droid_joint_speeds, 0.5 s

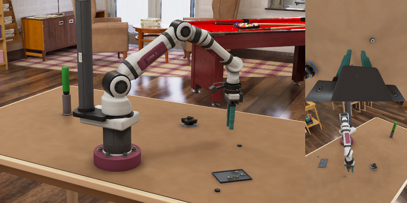R joints 36 49 79 -15 61 4, 394 -286 70, 1 1 -100, -84 -55 -1, 27. Camera -1351 -843 701, 85 44 -28, 46 -89 1

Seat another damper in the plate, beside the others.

[0.21, 0.20, -0.11, 0.03, -0.10, -0.39, 0.67]
